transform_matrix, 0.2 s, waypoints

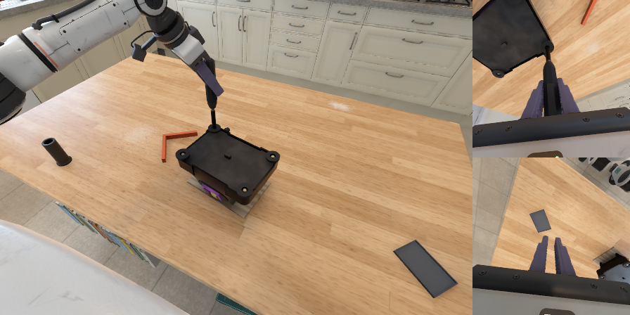R 405 -288 289, 24 9 -97, -34 94 0, 16. L 633 327 270, 42 -26 -87, 52 85 0, 28. Base. Head 25 47. Camera 141 33 596, 62 29 -73, 42 -91 0
right matrix: -0.908 -0.345 0.239 0.405 -0.334 0.939 0.087 -0.288 -0.254 -0.001 -0.967 0.289; gripper: 0.016
left matrix: -0.740 0.522 0.424 0.633 0.454 0.853 -0.259 0.327 -0.497 0.001 -0.868 0.270; gripper: 0.028
base: 0.000 0.000 0.000
head: 0.435 0.821

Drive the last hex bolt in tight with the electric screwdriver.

right matrix: -0.908 -0.345 0.239 0.406 -0.334 0.939 0.086 -0.288 -0.254 -0.001 -0.967 0.289
left matrix: -0.737 0.523 0.428 0.633 0.454 0.852 -0.259 0.328 -0.501 0.003 -0.866 0.265; gripper: 0.018
